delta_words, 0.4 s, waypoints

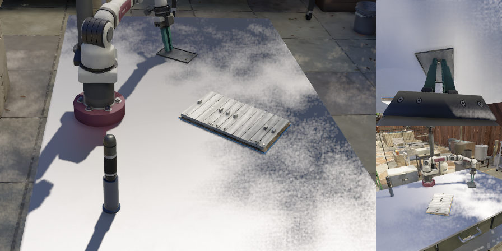R -22 907 1924, 22 96 -19, 66 0 75, 11. Camera 925, 4 56 83, 100 -7 0

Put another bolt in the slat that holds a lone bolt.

R down 2 close 11
